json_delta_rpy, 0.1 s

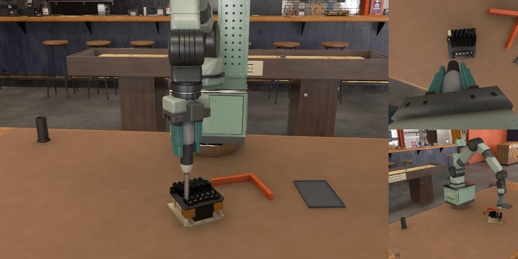R 491 -21 189, -1 -1 -100, -61 79 0, 35. Camera 1282 79 502, -94 -10 -32, -10 99 0

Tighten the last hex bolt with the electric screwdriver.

{"arm": {"grip": 0.00}}
